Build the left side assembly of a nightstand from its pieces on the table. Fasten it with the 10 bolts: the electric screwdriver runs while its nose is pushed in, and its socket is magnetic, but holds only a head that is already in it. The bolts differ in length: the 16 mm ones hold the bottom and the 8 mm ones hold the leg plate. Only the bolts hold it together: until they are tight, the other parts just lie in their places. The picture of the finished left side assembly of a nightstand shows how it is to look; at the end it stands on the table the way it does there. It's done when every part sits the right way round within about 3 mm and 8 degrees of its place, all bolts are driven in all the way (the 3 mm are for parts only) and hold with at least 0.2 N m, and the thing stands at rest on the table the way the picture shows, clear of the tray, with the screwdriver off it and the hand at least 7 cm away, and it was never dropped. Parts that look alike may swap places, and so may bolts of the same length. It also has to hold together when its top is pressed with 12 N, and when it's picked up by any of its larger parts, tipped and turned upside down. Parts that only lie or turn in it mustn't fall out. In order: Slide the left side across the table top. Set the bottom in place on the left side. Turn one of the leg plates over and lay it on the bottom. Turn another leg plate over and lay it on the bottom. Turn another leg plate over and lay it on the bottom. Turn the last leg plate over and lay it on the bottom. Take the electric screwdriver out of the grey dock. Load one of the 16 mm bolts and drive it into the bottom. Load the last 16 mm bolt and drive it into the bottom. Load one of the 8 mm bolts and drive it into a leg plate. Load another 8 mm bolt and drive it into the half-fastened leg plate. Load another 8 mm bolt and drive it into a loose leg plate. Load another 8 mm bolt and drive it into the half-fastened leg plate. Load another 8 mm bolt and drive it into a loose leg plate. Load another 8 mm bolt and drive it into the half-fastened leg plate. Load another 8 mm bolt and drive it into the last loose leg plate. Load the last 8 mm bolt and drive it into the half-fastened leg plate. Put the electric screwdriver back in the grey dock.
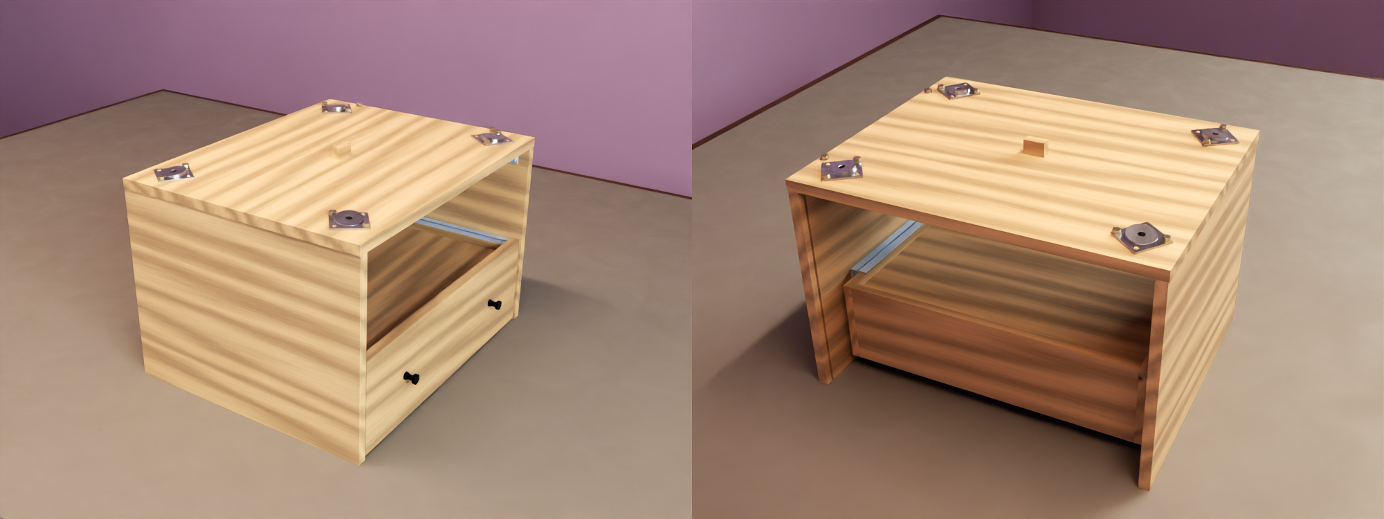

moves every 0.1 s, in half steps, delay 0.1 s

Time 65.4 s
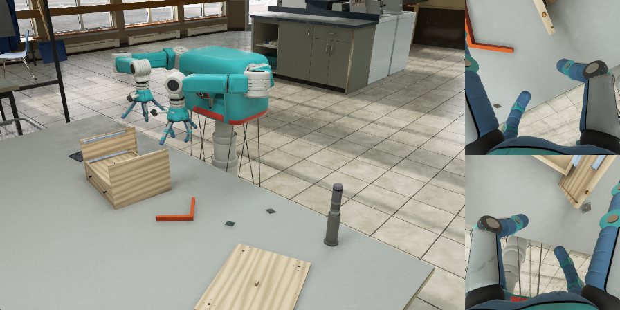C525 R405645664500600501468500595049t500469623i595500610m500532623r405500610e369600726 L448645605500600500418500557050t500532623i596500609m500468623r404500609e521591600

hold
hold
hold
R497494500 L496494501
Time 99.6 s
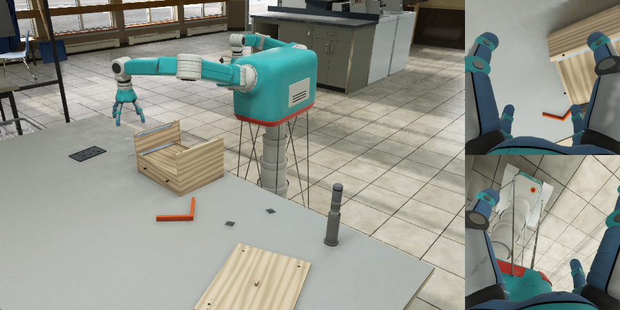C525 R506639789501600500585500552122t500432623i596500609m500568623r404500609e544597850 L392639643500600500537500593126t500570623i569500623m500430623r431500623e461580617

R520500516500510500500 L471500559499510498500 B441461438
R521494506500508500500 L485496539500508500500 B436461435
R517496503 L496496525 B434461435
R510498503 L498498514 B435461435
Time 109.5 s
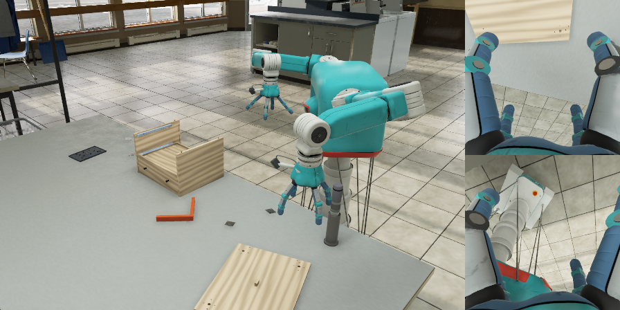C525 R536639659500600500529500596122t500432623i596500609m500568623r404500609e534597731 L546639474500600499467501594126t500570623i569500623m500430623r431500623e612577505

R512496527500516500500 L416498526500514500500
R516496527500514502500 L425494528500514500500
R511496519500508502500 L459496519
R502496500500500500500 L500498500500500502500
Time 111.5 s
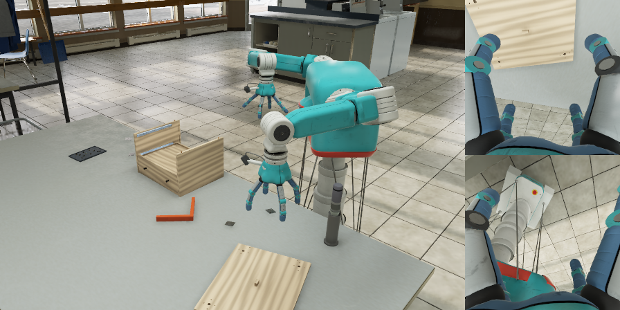C525 R534639665500600500538500592122t500432623i596500609m500568623r404500609e528597736 L526640479500600500475500597119t500566624i566500624m500434624r434500624e595580503

L496524496500480500500t500476502i464500500m500537500r536500500
L494532494500474500500t500475499i464500495m500537495r536500495
L494538494500472500500t500477495i470500490m500530490r530500490
L494540494500470500500t500476490i477500487m500523487r523500487
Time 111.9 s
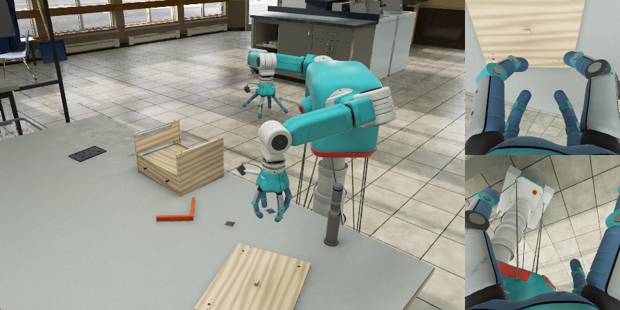C525 R534639664500600500538500592122t500432623i596500609m500568623r404500609e528597736 L525646478500600500460500591051t500538625i527500624m500474624r473500624e593580503

L492540492500468500500t500518499i510500501m500489501r490500501
L492538492500468502500t500519502
L494540492500470502500t500510502i515500506m500485506r485500506
L494542492500468500500t500488500i501500502m500499502r499500502
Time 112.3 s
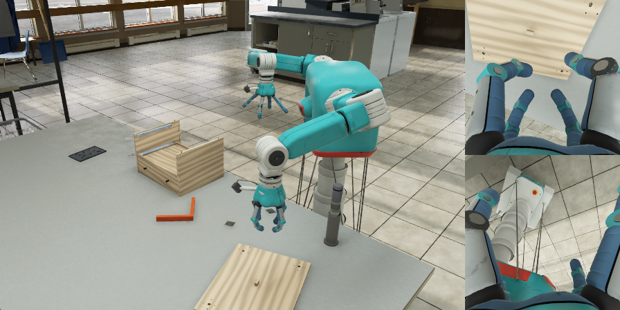C525 R534639664500600500538500592122t500432623i596500609m500568623r404500609e528597736 L524656476500600500439500579059t500544623i528500622m500472622r472500622e589582502

L494546492500466500500t500488500m500503501
L493554490500462500500t500488500i496500500m500504500r504500500
L493560490500456500500t500489500i495500500m500505500r505500500
L492564492500452500500t500495500
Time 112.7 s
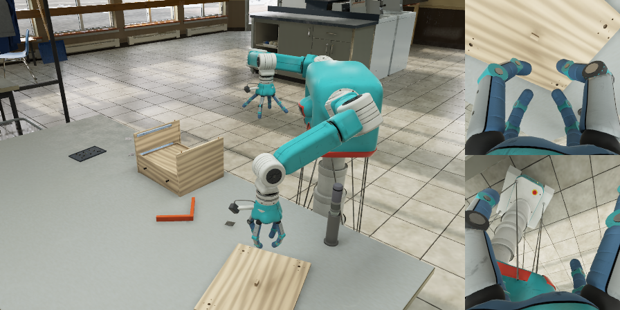C525 R534639665500600500538500592122t500432623i596500609m500568623r404500609e528597736 L522667474501600500420500560042t500529623i526500623m500474623r474500623e584585502

L492568492498450502500t500497500i499500500m500501500r501500500
L494566492498454502500t500496498i493500498m500507498r507500498
L494558492500462500500t500491496i487500495m500513495r513500495
L496540494500476500500t500488495i483500493m500517493r517500493
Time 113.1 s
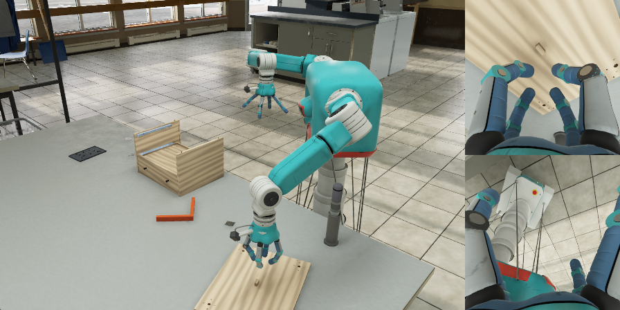C525 R534639664500600500538500592122t500432623i596500609m500568623r404500609e528597736 L520682472500600500404500528030t500523622i521500622m500479622r479500622e577592501

L498524498500486500500t500502502i504500502m500496502r496500502
L502510500i510500504r490500504
hold
hold
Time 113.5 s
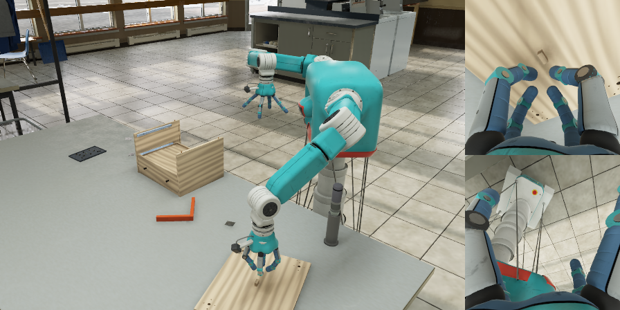C525 R534639665500600500538500592122t500432623i596500609m500568623r404500609e528597736 L520688472501600500402501519024t500520622i517500622m500482622r483500622e573596501

hold
hold
hold
hold
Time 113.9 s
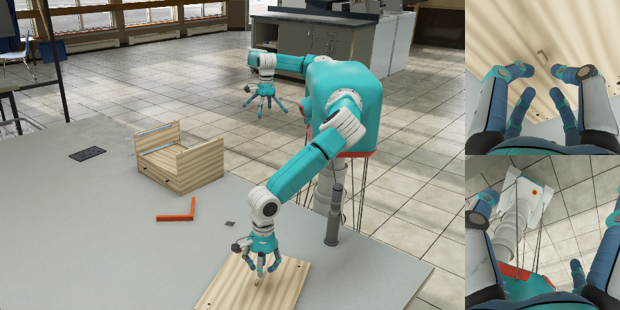C525 R534639664500600500538500592122t500432623i596500609m500568623r404500609e528597736 L520688472501600500402500519032t500523623i522500623m500478623r478500623e573596501

hold
hold
hold
hold
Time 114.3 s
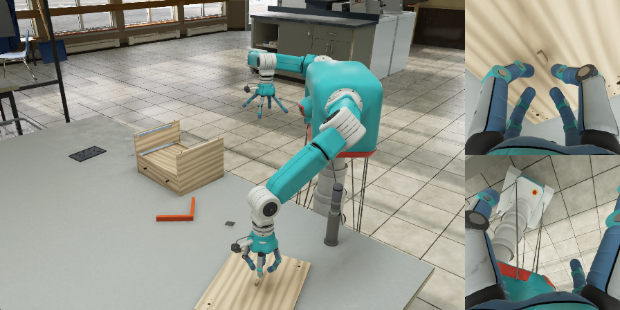C525 R534639664500600500538500592122t500432623i596500609m500568623r404500609e528597736 L520688472500600500402500519032t500523623i522500623m500478623r478500623e573596501

hold
hold
hold
hold
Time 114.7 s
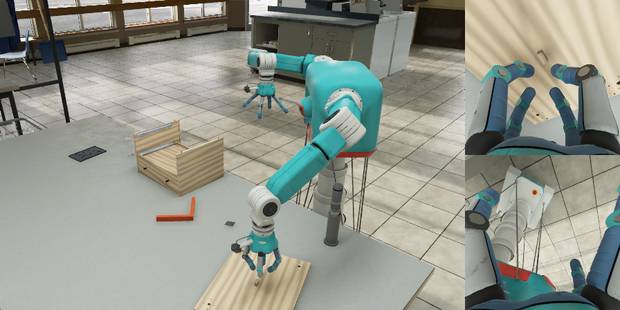C525 R534639664500600500538500592122t500432623i596500609m500568623r404500609e528597736 L520688472500600500402500519032t500523623i522500623m500478623r478500623e573596501

hold
hold
L500500500500502502500
L498504498500508502500
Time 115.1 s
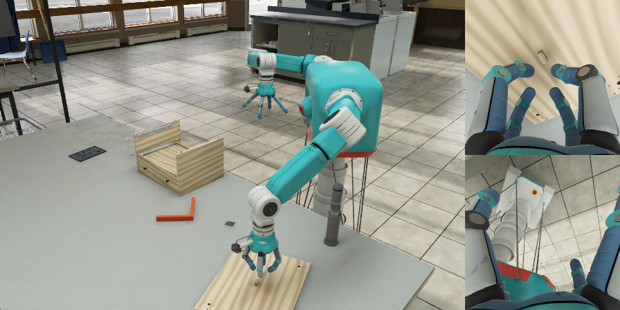C525 R534639664500600500538500592122t500432623i596500609m500568623r404500609e528597736 L520688472500600500402500519032t500523623i522500623m500478623r478500623e573596501

L494512496500516500500
L488520493500524500500
L486526491500526500500
L490526493500520500500
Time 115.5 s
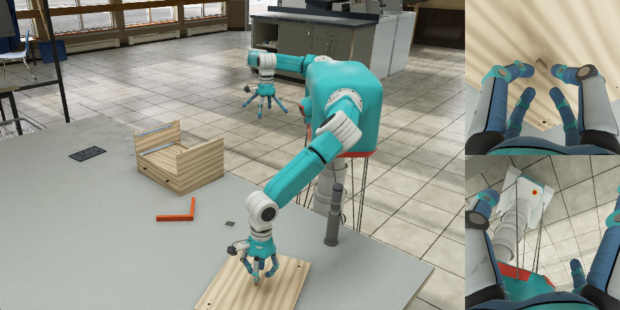C525 R534639664500600500538500592122t500432623i596500609m500568623r404500609e528597736 L518692471500600500405500532032t500523623i523500623m500478623r478500623e571598502

L496524496500512500500e480516505
L498518498
L500512498498502502500
L502510500
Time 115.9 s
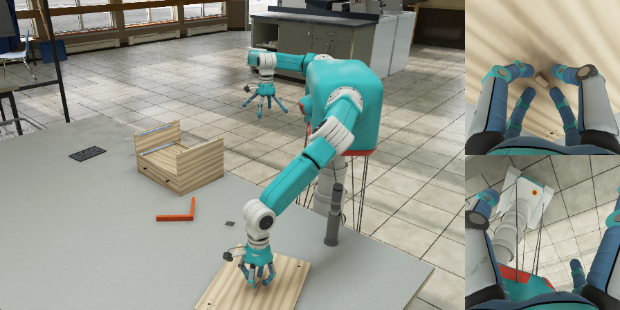C525 R534639664499600500538500592122t500432623i596500609m500568623r404500609e528596736 L516697470500600500408500540032t500523623i523500623m500478623r478500623e567602503

L502502500500500500500
hold
hold
hold
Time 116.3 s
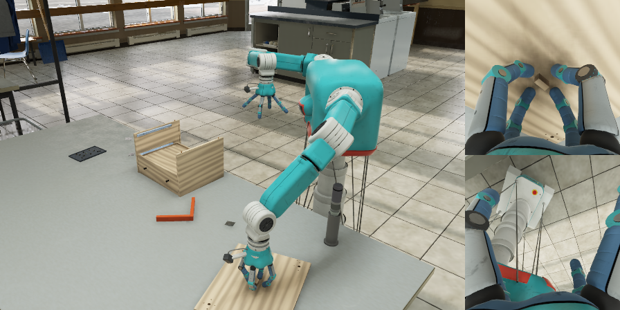C525 R534639664500600500538500592122t500432623i596500609m500568623r404500609e528596736 L516698470500600500408500540032t500523623i523500623m500478623r478500623e566603503

hold
hold
Lt500499500
Lt500494500i495500500m500505500r505500500
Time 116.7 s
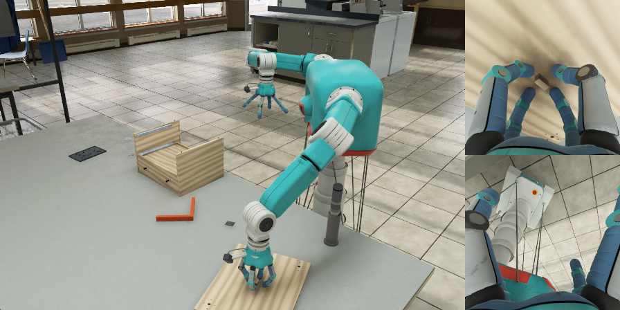C525 R534639664500600500538500592122t500432623i596500609m500568623r404500609e528596736 L516698470500600500408500540032t500523623i523500623m500478623r478500623e566603503

hold
Lt500494500i495500500m500505500r505500500
Lt500494500i495500500m500505500r505500500
Lt500494500i495500500m500505500r505500500
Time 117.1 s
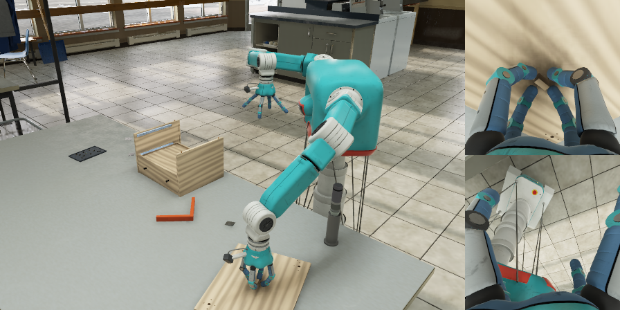C525 R534639664500600500538500592122t500432623i596500609m500568623r404500609e528596736 L516698470500600500408500540020t500516623i518500623m500482623r482500623e566603503

Lt500494500i495500500m500505500r505500500
Lt500494500i495500500m500505500r505500500
Lt500494500i500500499m500505500r503500500
L502496500i500500499m500506499r500500499
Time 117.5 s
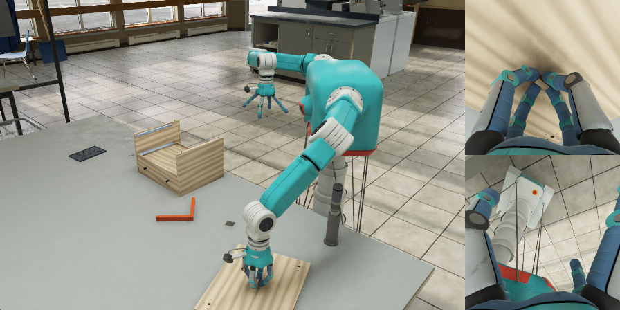C525 R534639664500600500538500592122t500432623i596500609m500568623r404500609e528596736 L516698470500600500408500540009t500510624i515500624m500487623r486500624e566603503

Lt500500499m500506500r500500499
Lt500496498i496500499m500503499r505500498
Lt500490495i488500495m500510494r513500494
Lt500484491i481500490m500517488r520500489
